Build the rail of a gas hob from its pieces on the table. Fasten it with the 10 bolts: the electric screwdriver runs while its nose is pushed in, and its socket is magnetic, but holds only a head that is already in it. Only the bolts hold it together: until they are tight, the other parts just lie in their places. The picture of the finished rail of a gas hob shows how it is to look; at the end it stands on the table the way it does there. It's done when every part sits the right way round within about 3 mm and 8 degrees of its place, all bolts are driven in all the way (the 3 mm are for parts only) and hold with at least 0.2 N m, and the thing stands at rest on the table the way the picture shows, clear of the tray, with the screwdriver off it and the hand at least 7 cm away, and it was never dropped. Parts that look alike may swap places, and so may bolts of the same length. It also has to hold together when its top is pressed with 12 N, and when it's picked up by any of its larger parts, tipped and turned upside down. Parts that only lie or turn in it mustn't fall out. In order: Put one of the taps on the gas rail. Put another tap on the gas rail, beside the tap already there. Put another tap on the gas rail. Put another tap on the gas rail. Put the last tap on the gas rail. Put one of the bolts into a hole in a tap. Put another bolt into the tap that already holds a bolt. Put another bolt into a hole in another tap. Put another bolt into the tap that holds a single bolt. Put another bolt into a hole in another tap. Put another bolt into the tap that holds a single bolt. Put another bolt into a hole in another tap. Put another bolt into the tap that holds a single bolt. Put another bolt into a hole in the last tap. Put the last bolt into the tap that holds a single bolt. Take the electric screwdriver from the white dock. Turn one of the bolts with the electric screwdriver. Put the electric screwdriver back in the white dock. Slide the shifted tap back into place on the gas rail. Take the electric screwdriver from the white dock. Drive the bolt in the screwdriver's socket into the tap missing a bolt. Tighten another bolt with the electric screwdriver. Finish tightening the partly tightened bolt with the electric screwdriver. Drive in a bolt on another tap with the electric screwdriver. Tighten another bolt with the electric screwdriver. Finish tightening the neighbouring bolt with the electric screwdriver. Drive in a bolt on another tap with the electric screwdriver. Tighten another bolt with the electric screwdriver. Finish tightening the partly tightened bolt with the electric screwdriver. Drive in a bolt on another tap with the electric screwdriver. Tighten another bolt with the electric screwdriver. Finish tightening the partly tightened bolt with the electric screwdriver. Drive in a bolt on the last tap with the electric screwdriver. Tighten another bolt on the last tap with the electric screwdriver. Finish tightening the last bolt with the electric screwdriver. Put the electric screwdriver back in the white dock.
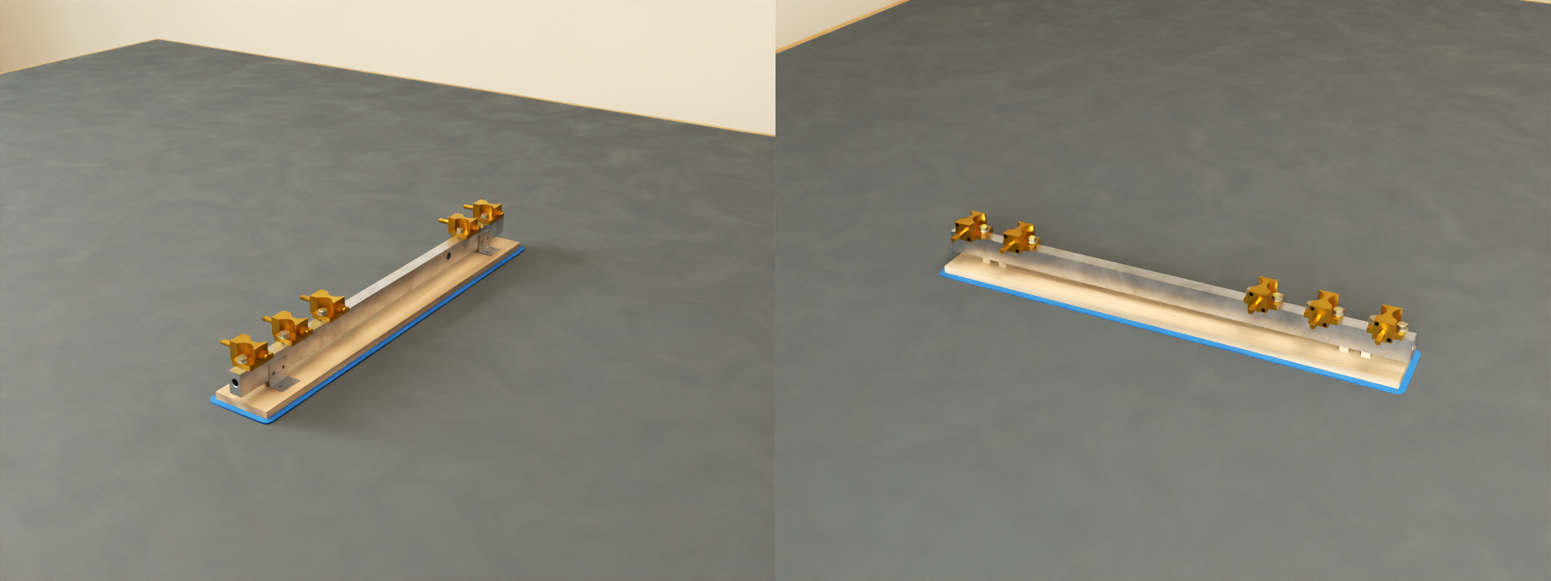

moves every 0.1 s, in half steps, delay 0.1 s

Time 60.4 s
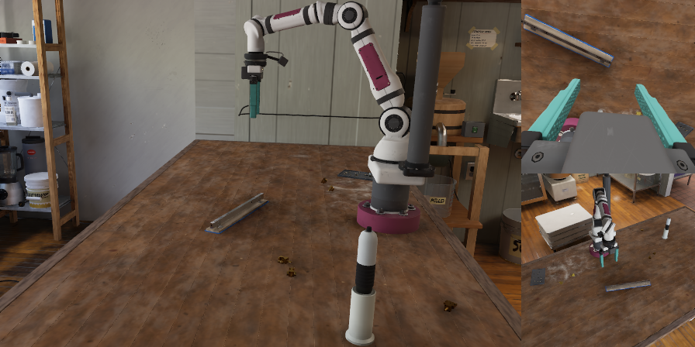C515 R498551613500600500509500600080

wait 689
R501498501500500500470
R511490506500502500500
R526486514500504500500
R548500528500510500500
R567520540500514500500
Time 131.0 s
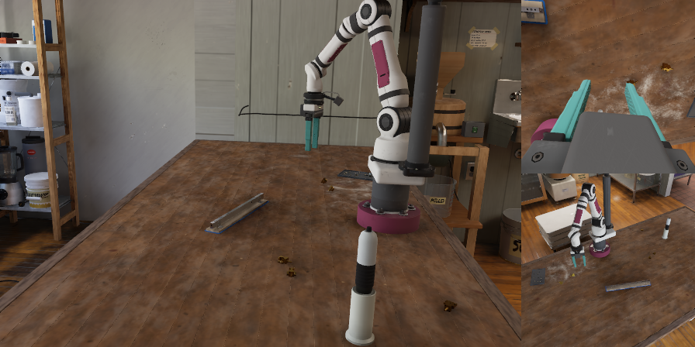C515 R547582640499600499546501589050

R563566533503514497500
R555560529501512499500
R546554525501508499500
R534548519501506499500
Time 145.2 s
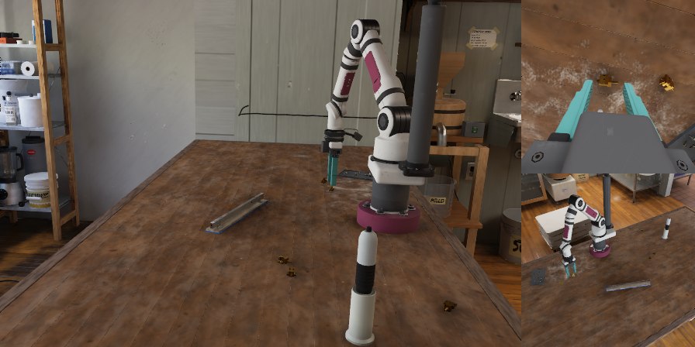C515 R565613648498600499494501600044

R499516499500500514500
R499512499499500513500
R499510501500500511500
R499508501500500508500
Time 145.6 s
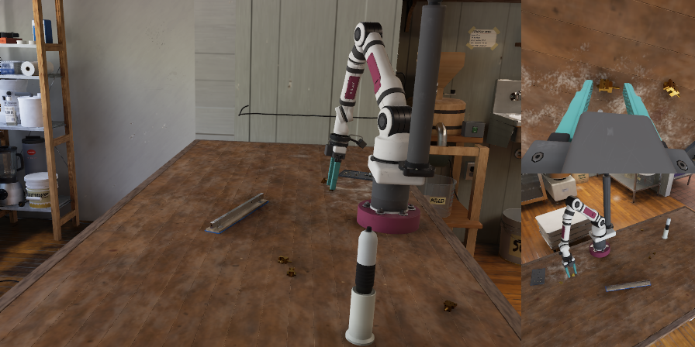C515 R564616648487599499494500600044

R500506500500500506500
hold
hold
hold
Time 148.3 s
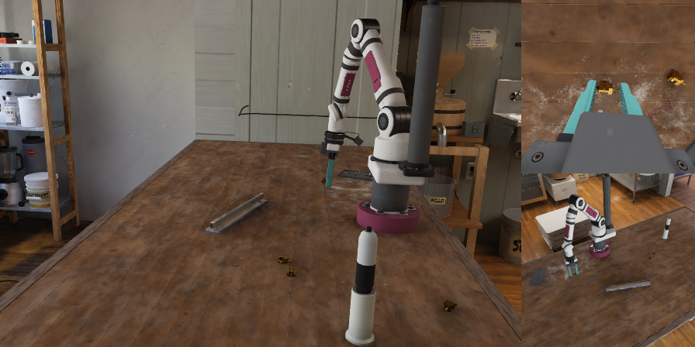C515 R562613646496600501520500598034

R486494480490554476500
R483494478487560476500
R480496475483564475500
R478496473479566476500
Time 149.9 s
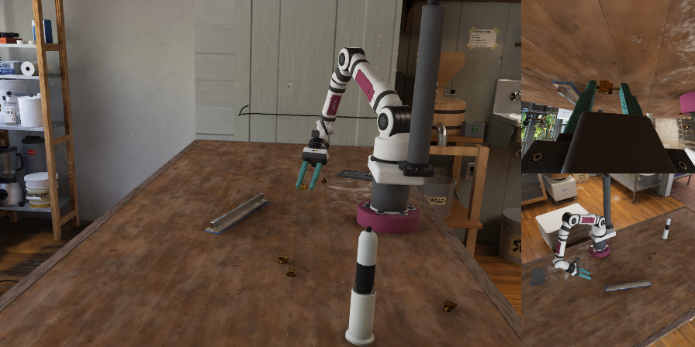C515 R540611625465566434588499453034

R462502482476568521500
R462504485479568524500
R462506488483566526500
R462512488486562526500
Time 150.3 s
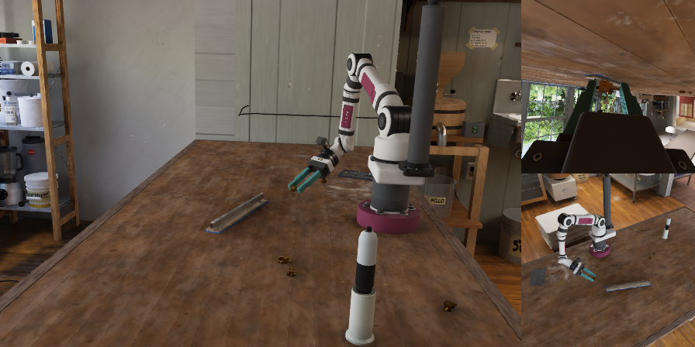C515 R531612622427547450556500417034

R467518488489554523500
R479524490495536514500
R490524493
hold
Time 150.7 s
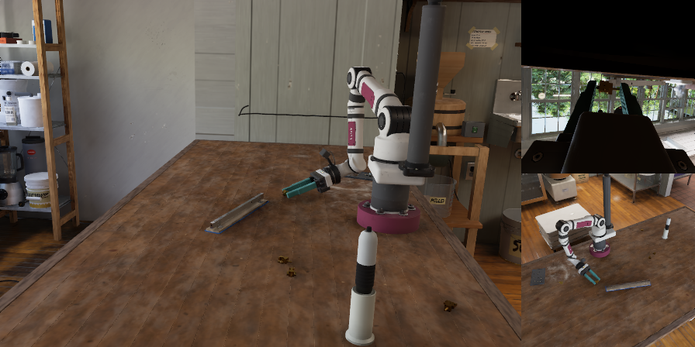C515 R525616620409533475526499404034

R500504497501500499500
hold
hold
hold
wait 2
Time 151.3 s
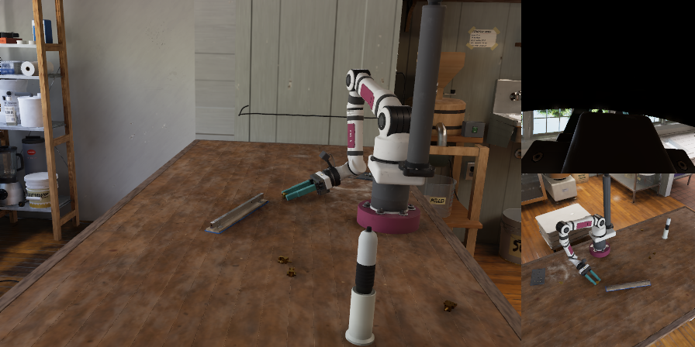C515 R525617619409534475526500403034

hold
hold
R500500500500500500514
R500500500500500500512
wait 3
R500496500
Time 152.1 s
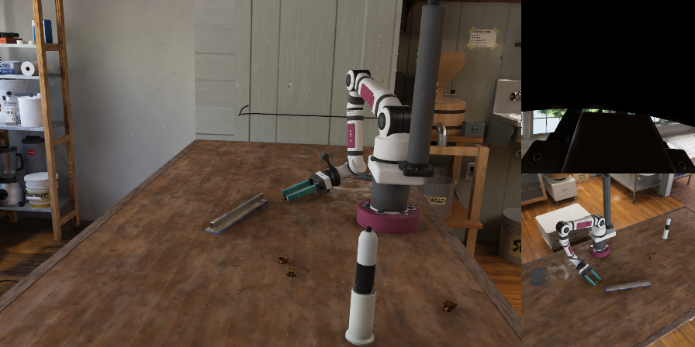C515 R525617619409534475526500403046

R500488500
R500480500
R499474501500500500480
R499478496501480496500
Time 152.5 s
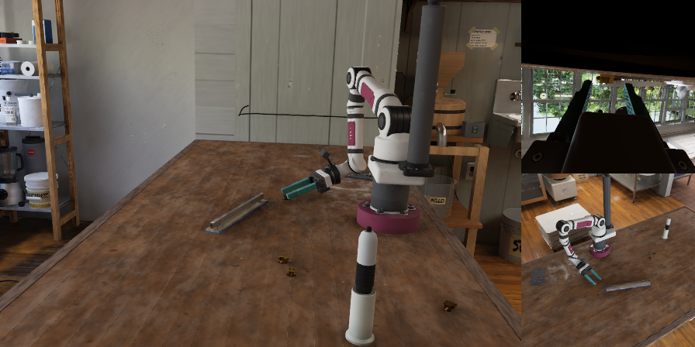C515 R525614619409534475526500403046

R503488489504452490500
R507498487508434486500
R510502487510428484500
R510502490511428486500
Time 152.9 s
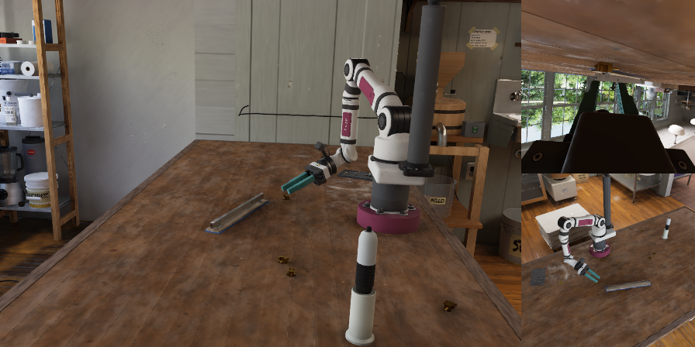C515 R525611618422541452552500415026

R511502491514430489500
R513502493515430490500
R514502494517428491500
R513502496517428494500
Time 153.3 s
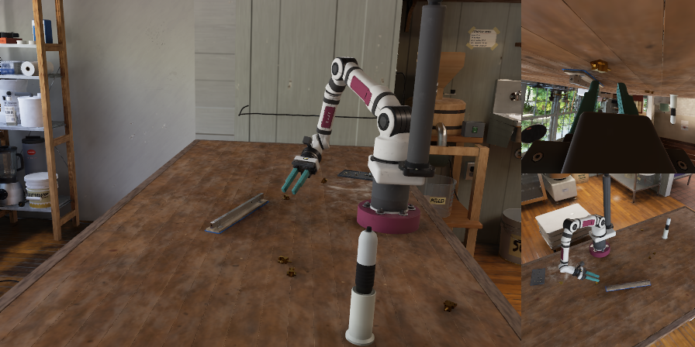C515 R527612616459552425588500452026

R513502498518430496500
R513500501518430498500
R511500503518430501500
R510502504518428504500
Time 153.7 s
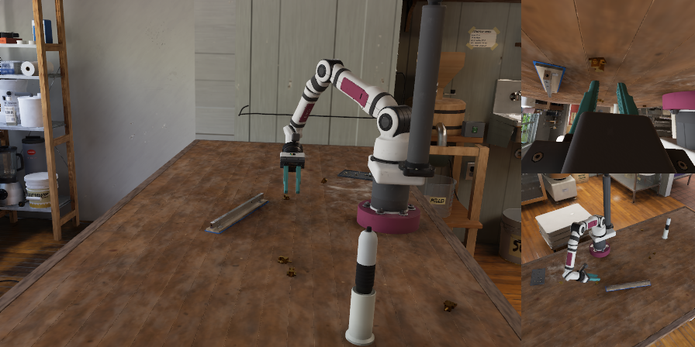C515 R530612616502564423600500502026

R509502506517428505500
R509500508517430508500
R507500510516430510500
R504500510514428511500
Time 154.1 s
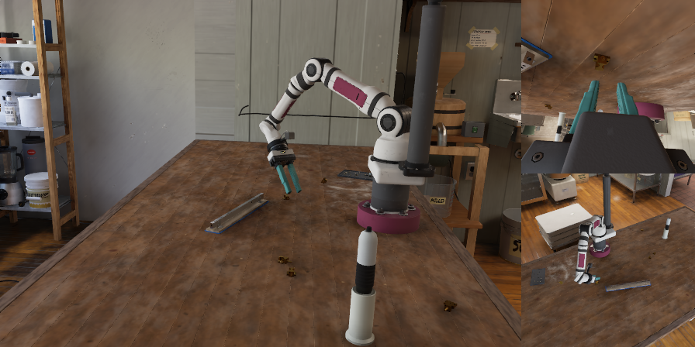C515 R531612617535573442586500552026

R502500510513428513500
R500498511510430515500
R499498510509430517500
R496500510506430517500
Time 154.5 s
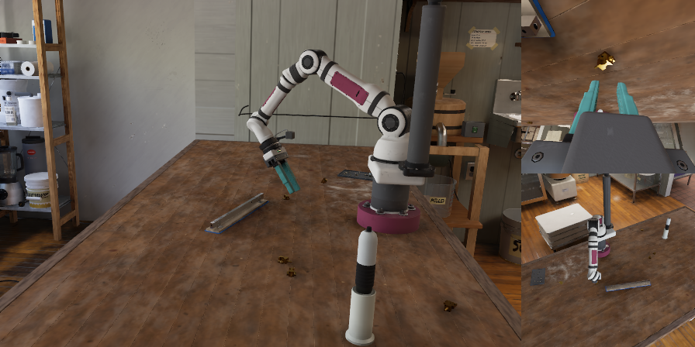C515 R532612620550582472549500587026

R496500510504430518500
R496498510502430518500
R493498507500430517500
R492500506497430517500
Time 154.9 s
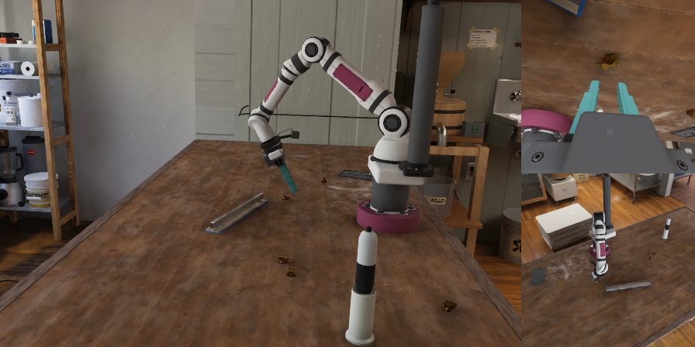C515 R531612621546589500499500600026

R492500506495430517500
R490498504492430517500
R490498502490428516500
R490498502489430514500
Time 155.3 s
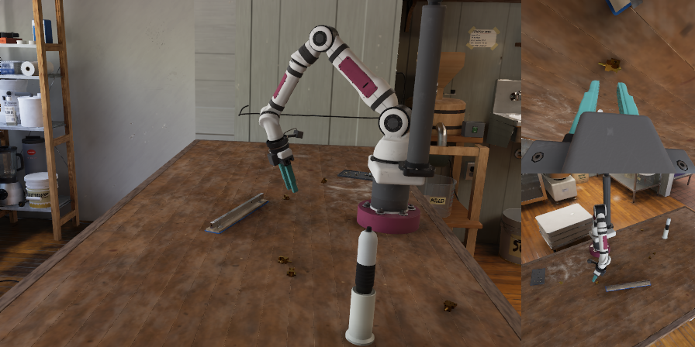C515 R529612622529594516450501586026

R492498500487430513500
R493500499486432511500
R493500499483432509500
R493500499483436506500
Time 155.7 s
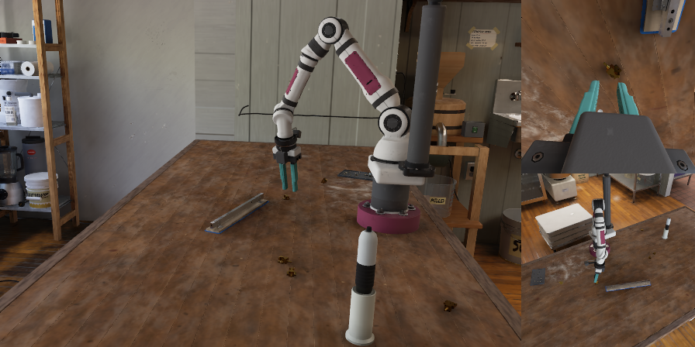C515 R527611622511598518413500550026

R494500497484440504500
R496500496486444503500
R497500497487446502500
R497502497487448499500
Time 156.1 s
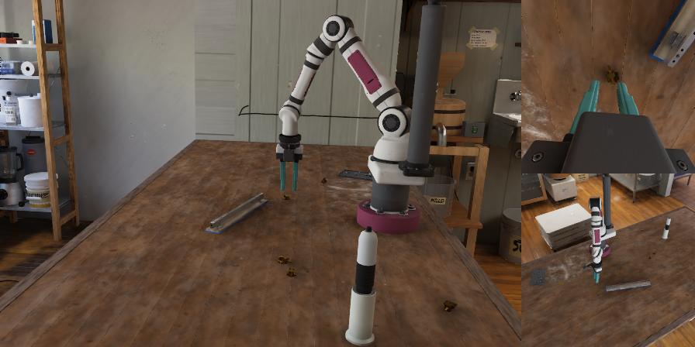C515 R526611621501600508400500508026

R497504497487452499500
R497504497490466499500
hold
R500500500500496500500
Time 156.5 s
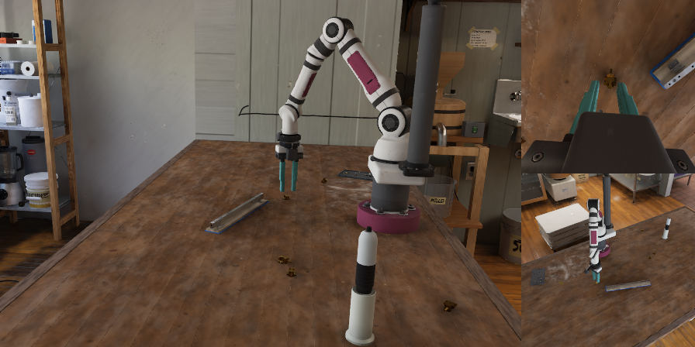C515 R526612620500600500403500476026

hold
hold
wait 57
R500502500
R499510499
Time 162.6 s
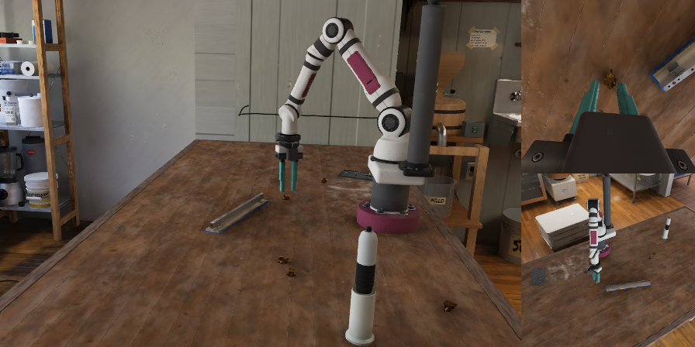C515 R526612620500600499403500474026

R499518499
R497520500
R497518500
R497512500
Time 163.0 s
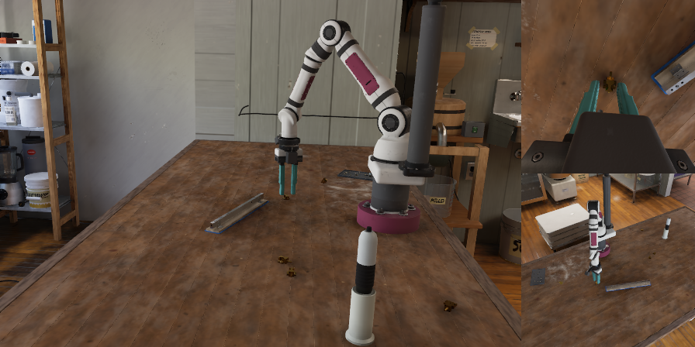C515 R526615620500600499403500474026

R499508501
hold
hold
hold
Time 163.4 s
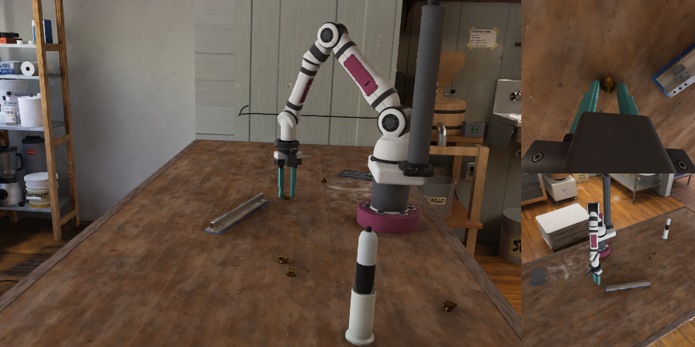C515 R525617620500600499403500474026

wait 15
R500500500500500500474
hold
hold
hold
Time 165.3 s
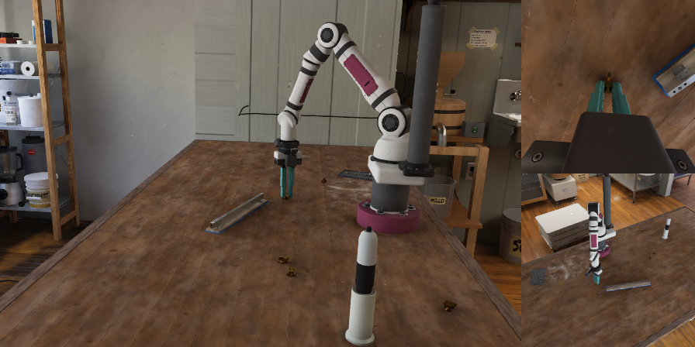C515 R525617620500600499403500474011

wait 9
R499490499500504500500
R496470496500508500500
R490456493500522500500
R482452493500548500500
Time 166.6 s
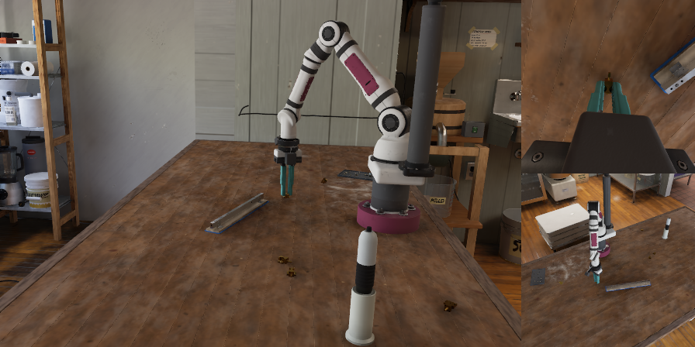C515 R525614620500600500403500477011

R477458492499566499500
R477468492497574500500
R477476492499574501500
R479482490500574500500
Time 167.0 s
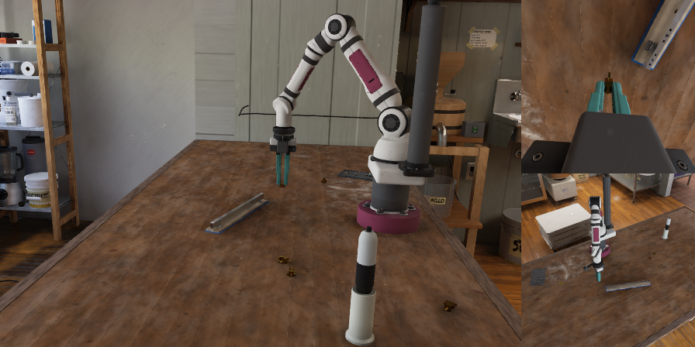C515 R520605619500600499403500526011

R476484490500574500500
R473488490500574500500
R474490489500574500500
R477492489500576500500
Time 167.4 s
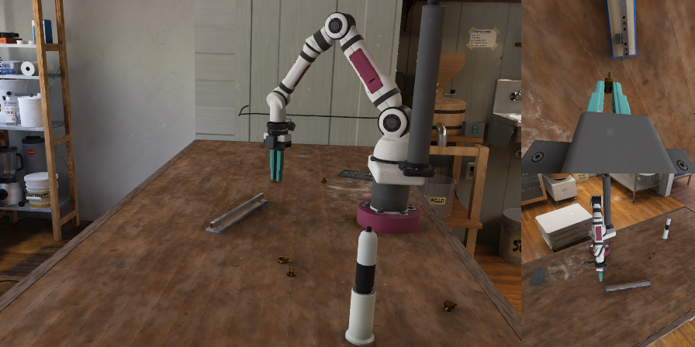C515 R515602617500600500426500567011

R477496489499576501500
R476498490499574501500
R476500490500574500500
R477500492500574500500
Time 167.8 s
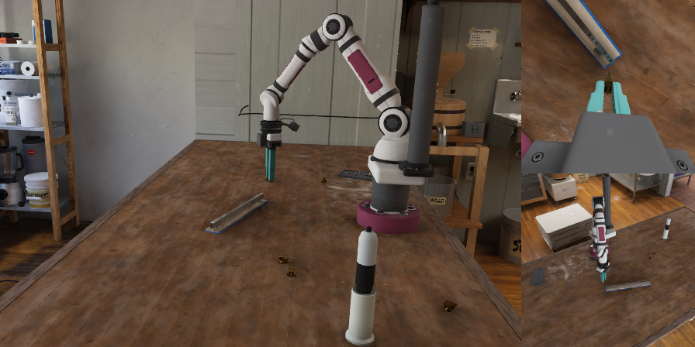C515 R510601615500600500471500596011

R476504490499574501500
R474510489499574501500
R477518489500562500500
R484524493500538500500
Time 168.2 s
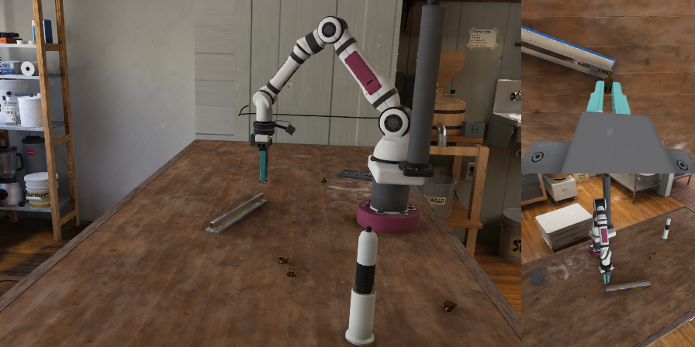C515 R505602613501600500525500597011

R491522494501518501500
hold
hold
hold
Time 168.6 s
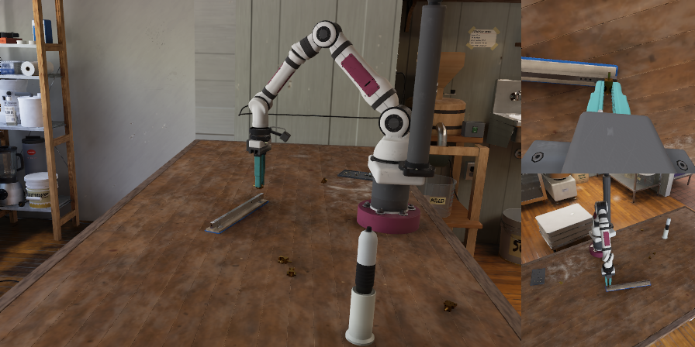C515 R503606612501600501542499591011

hold
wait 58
R500508500
R500516500
R500520500
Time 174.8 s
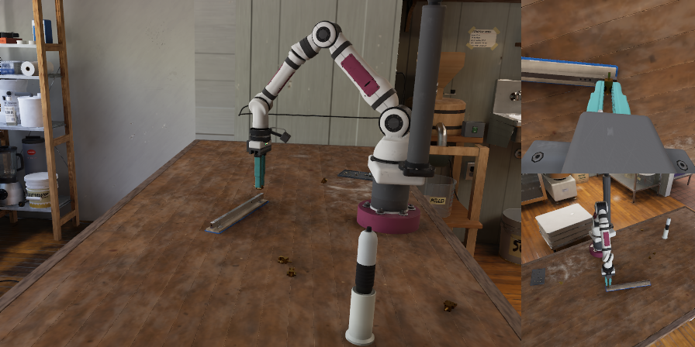C515 R503607612501600501542499591011

R500518500
R500514500
R499510501
R499508501
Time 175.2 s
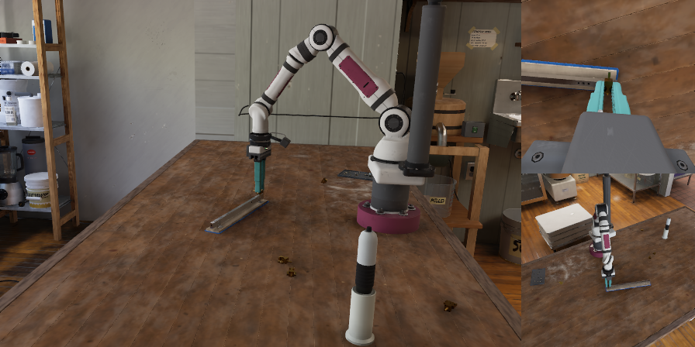C515 R503610612501600501542499591011

hold
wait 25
R499504499497500497500
R499504499493500487500
R499504499491500483500
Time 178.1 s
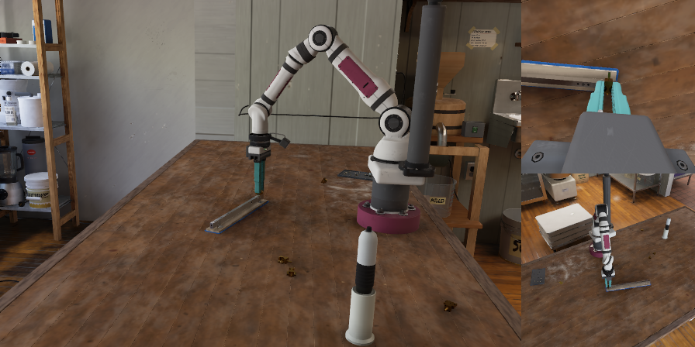C515 R503610612502600500542499591011

R499504499494500489500
hold
R501504499
R503504497500500503500
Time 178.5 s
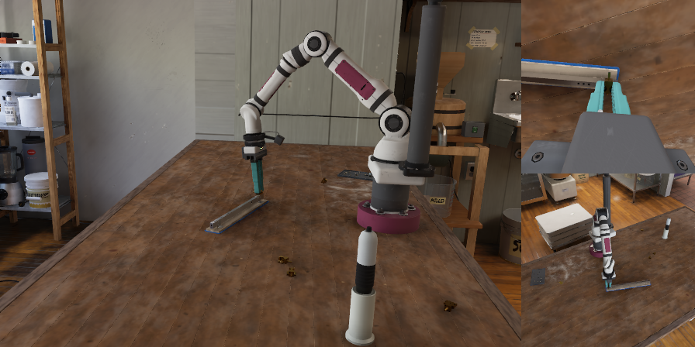C515 R503611612511599496542499591011

R504502499501500504500
R504504499501500504500
hold
R503504500501500501500
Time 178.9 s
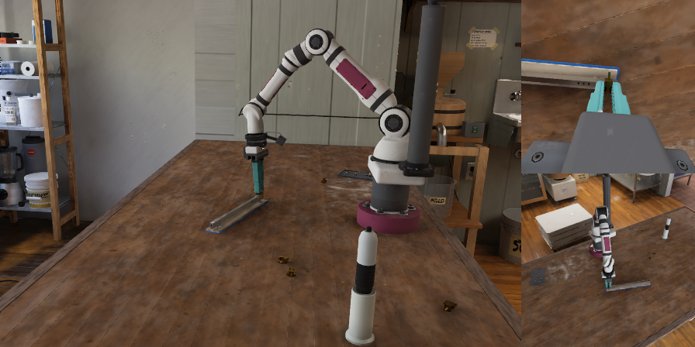C515 R503611612507600497542500591011

R504504499
R503504497501500501500
R501504496
R501504493
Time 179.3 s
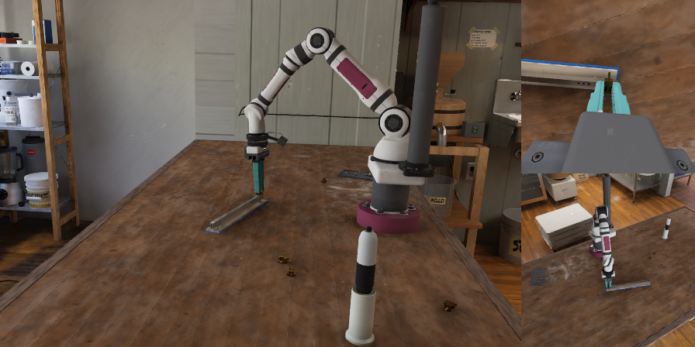C515 R503611612506600498542500591011

hold
R501504496499500501500
R501504499
R503504500499500501500
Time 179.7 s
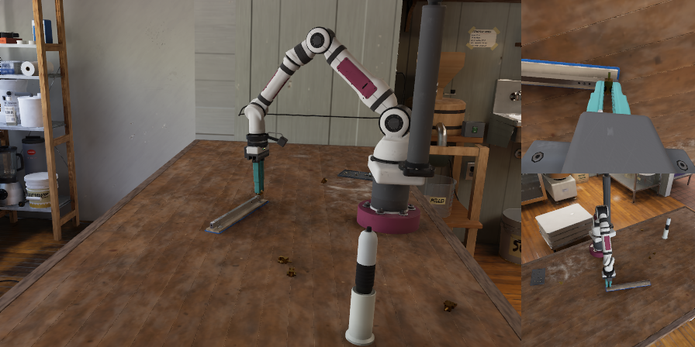C515 R503610612506600499542499591011

R504504501500500503500
R504506501503500503500
R504506501503500503500
R503504500503500506500
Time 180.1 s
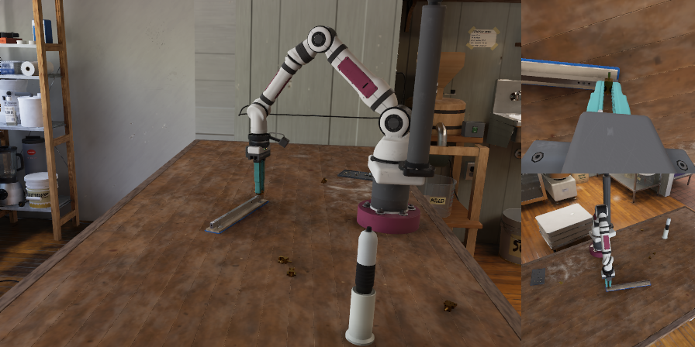C515 R503611612503600499542500591011

R501504499503500506500
hold
hold
R500504500
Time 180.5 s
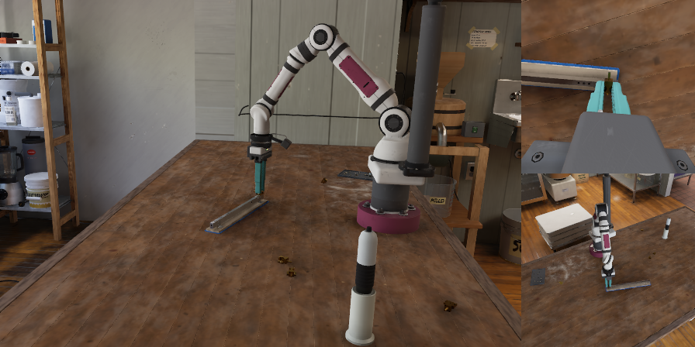C515 R503611612500600501542499591011

hold
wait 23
R500504500500500500509
hold
R499506499
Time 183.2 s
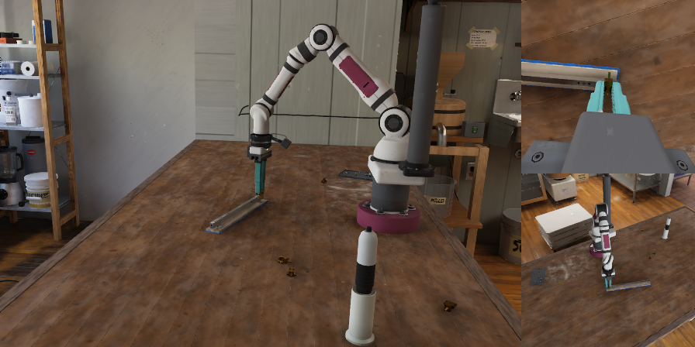C515 R503611612500600500542500591011

hold
hold
hold
R500500500
hold
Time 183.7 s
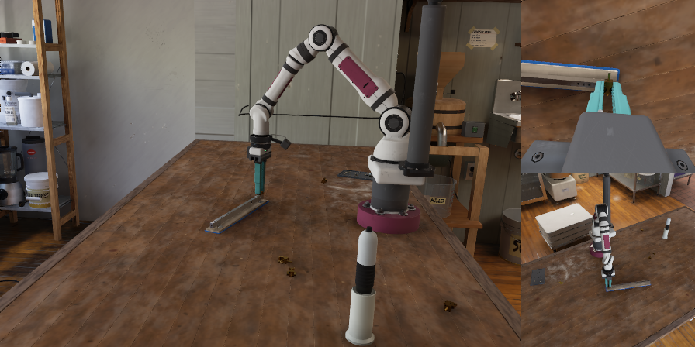C515 R503611612500600501542499591011

hold
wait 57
R500500500500500500518
hold
hold
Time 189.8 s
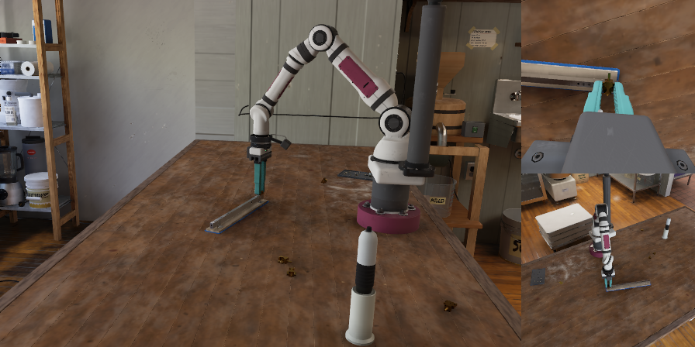C515 R503611612500600501542500591024

hold
hold
R500486500
R500470500500500500497
R506460506500502500507
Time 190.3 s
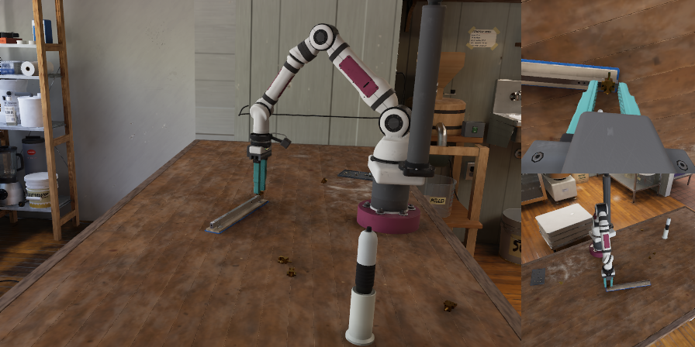C515 R503609612500600501542500591029

R514460514500506500500
R533466535499524499500
R552472556499542499500
R564480569500556500500
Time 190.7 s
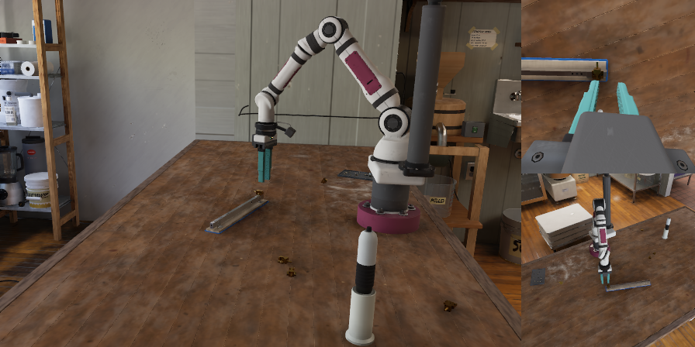C515 R508601617499600500552500585026

R572490573501564499500
R573496577500568497500
R573500580500570497500
R572504581500572497500
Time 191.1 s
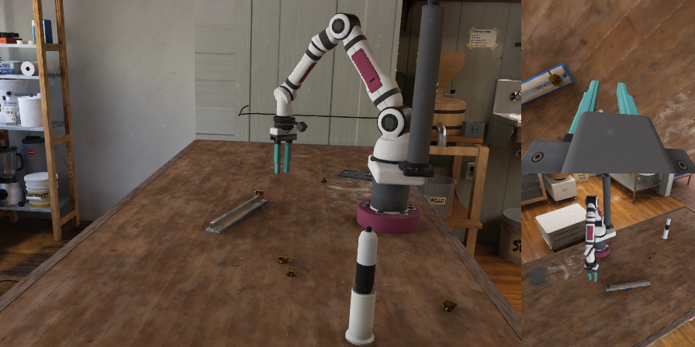C515 R523599632499600499585501553026

R572510581501572496500
R573514580503570497500
R573516577501568499500
R573516577501568499500
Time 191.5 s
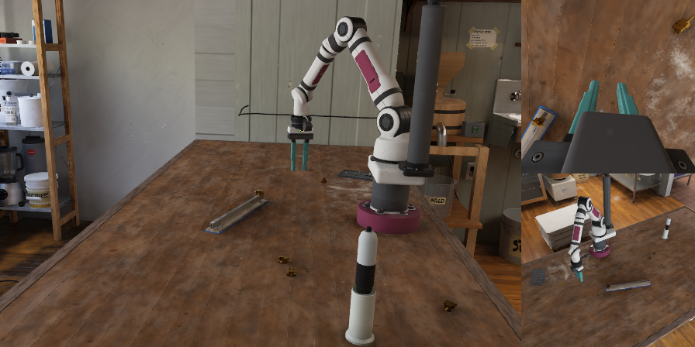C515 R539601649500600499600500505026

R573520574501566499500
R569522570501560499500
R563526567503552497500
R552528559503540497500
